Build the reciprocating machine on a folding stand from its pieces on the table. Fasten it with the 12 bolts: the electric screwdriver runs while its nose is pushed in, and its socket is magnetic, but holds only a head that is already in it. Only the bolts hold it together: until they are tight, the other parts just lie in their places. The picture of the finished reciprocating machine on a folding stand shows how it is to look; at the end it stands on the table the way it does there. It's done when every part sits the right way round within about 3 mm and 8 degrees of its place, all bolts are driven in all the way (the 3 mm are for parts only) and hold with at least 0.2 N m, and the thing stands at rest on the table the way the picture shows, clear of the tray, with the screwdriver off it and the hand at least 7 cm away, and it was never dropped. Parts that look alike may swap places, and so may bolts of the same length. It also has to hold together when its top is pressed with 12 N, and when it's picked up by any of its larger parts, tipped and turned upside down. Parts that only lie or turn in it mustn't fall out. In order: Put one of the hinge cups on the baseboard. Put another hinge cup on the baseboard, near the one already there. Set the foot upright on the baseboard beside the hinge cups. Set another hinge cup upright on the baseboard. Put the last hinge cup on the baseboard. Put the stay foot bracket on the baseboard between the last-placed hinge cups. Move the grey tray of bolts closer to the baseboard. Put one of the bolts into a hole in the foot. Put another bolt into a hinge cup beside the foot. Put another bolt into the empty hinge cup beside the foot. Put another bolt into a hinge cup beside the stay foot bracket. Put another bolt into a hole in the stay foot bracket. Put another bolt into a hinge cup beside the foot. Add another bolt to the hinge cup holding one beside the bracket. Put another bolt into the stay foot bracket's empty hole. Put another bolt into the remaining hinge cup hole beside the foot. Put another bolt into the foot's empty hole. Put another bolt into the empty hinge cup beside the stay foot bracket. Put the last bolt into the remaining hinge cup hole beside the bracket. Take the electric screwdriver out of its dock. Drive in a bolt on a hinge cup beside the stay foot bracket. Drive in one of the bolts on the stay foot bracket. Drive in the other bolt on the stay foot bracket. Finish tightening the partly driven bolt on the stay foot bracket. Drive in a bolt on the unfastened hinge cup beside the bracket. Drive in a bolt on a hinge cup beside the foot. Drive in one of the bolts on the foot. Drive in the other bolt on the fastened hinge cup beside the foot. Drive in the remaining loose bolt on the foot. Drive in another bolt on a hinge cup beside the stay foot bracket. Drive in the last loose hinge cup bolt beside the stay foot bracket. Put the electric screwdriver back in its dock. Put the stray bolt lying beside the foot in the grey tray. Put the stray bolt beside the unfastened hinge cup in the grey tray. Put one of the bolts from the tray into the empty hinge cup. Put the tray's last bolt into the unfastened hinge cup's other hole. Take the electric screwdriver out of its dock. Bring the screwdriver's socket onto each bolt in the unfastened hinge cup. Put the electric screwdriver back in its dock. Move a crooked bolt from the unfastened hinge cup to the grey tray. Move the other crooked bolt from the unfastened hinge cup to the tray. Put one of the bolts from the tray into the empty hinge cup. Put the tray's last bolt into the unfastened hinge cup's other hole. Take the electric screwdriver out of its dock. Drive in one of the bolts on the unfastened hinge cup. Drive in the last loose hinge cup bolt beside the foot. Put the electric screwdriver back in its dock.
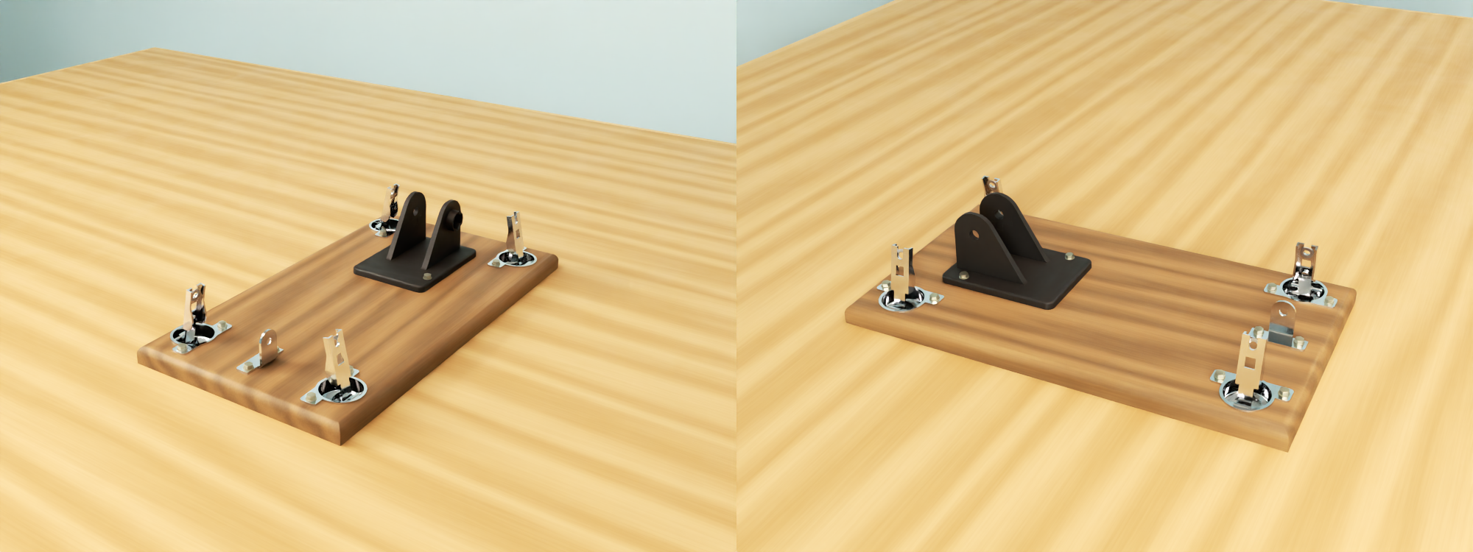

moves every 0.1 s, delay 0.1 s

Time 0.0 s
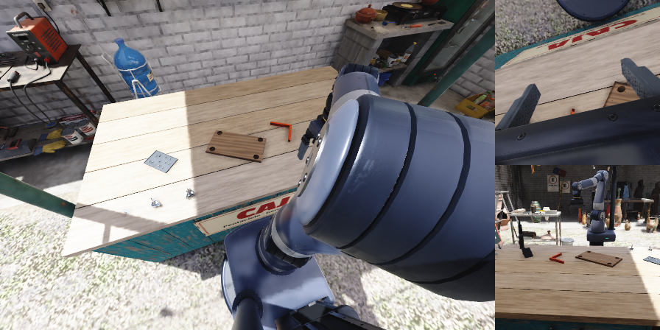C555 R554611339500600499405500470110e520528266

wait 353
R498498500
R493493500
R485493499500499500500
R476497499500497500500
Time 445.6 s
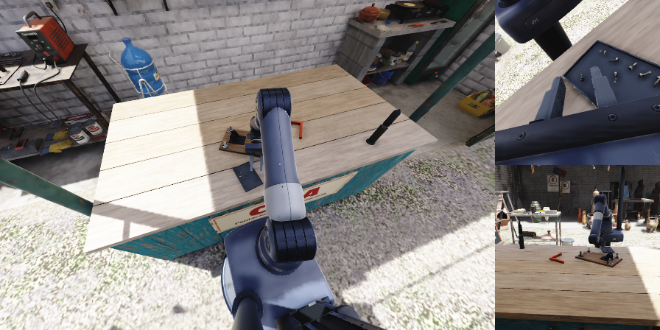C556 R510667356495545411402513512036e518575354

hold
hold
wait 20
R500500499500500500475
R500502496
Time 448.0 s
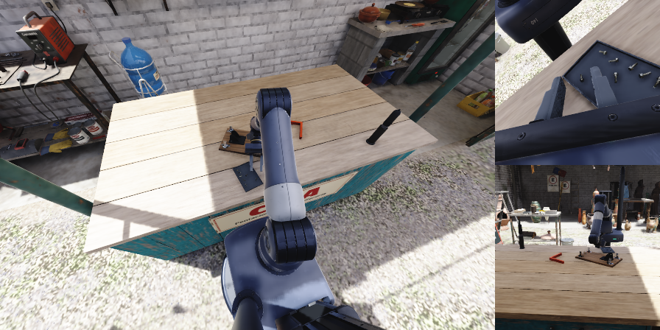C556 R509667356495545411402513512036e518575354

R501505491
R501506489
R500507489
R500507492
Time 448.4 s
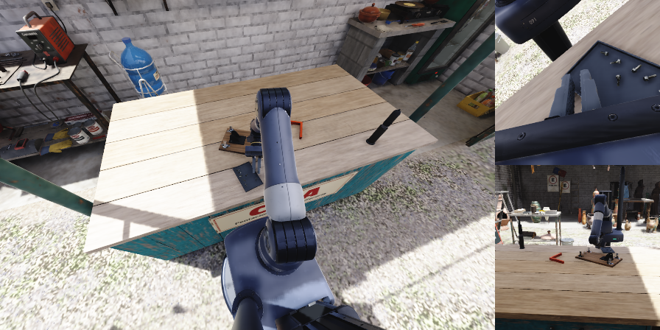C556 R510669353495545411402513512011e518575353

R501507493
R501506495
R500505497
R500505498
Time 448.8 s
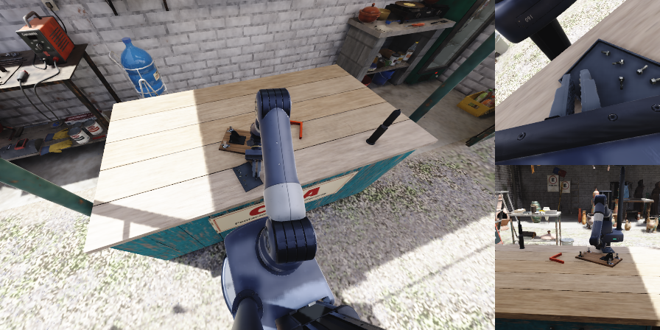C556 R510672350495545411402513512011e518576354

R500504498
R500503499
hold
R501501499
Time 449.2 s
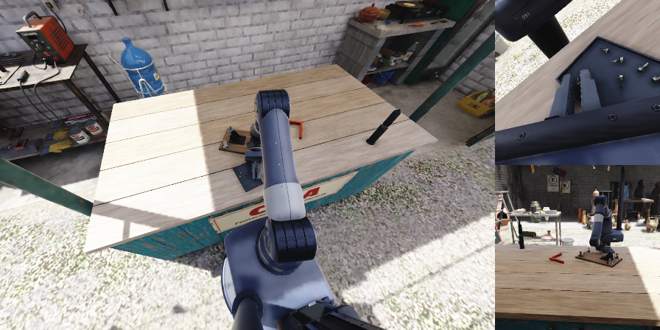C556 R509674350495545411402513512011e517577354

R501500499500499500489
hold
hold
hold
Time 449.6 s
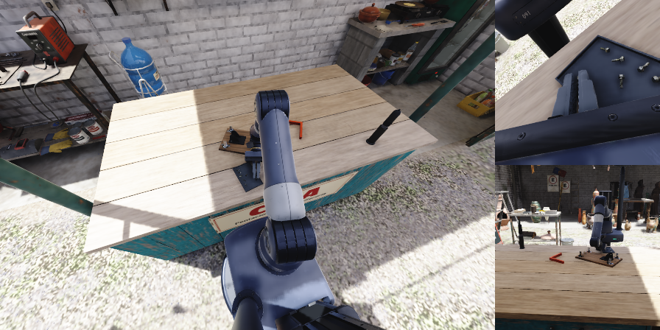C556 R509674350496545411401513511006e517577355

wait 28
R500496500
R499490501
R497482505501501500500
R494477511502501500500
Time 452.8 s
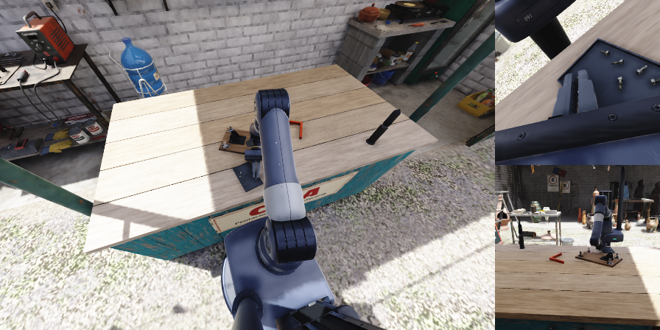C556 R509671350496545411401513511006e517576354

R490475520505502498500
R486475528509504496500
R484479531512506495500
R483483531514507494500
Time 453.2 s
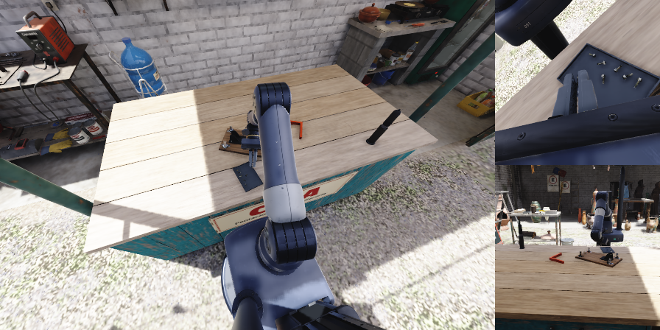C556 R504661361494554416403516517006e516570351

R484487530515507493500
R484489530515507493500
R485491529515507494500
R486493528515506494500
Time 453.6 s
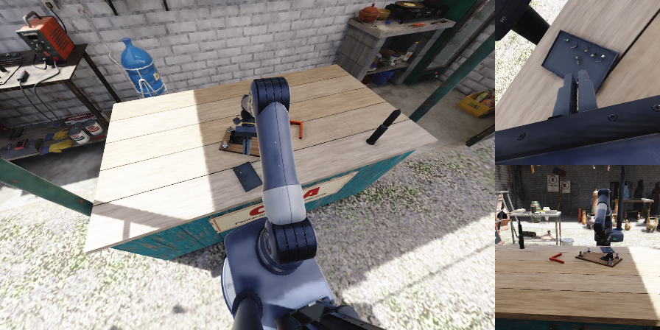C556 R497656374493572431407521531006e514564347

R486495527515506493500
R485496527516507493500
R486496527516507494500
R486496527515506494500
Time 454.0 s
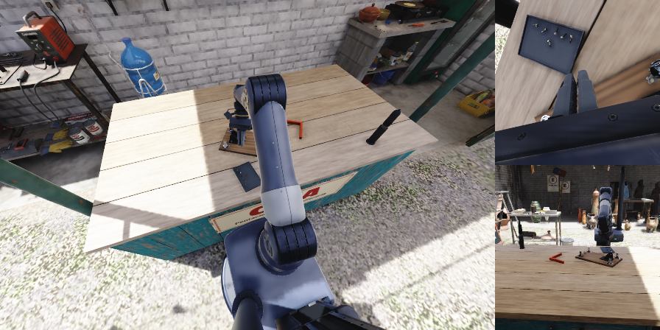C556 R490653387495586450413522545006e510561344

R487497528515506494500
R486498528515507494500
R486499527515507493500
R486501527515506493500
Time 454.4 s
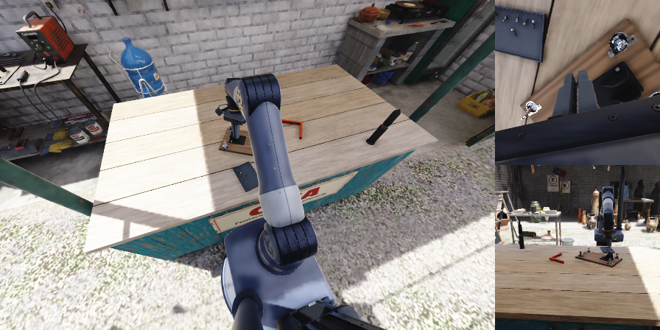C556 R484653399500595470421518558006e506560343

R486502529516506494500
R486503529516507494500
R486503529516507494500
R485506529515506493500
